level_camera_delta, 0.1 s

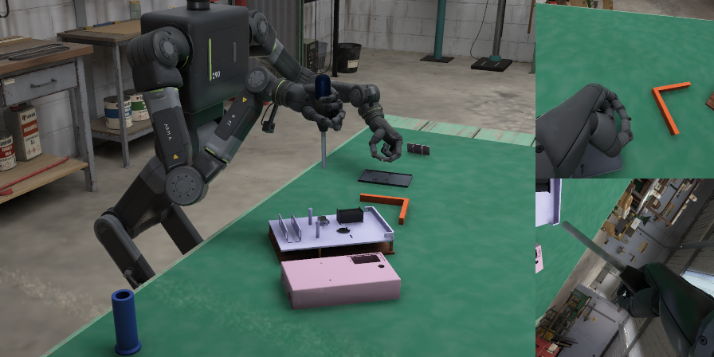R 136 412 1369, 28 15 -95, 95 8 29, 0, tips 17 48 122, 23 58 124, 5 51 124, -10 37 75, -23 36 72. L 323 645 1750, -30 77 -56, -95 -19 26, 0, tips 18 -39 106, 20 -51 108, 6 -45 63, -10 -43 56, -22 -42 51. Base. Camera 719, 0 37 93, 100 1 0

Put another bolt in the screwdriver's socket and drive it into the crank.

R515445508509501494501t500505498i500498500m500497499r500504491l501503487 L495486445478524514500t501487491i502513490m500500500r500500500l500500500 B500500500
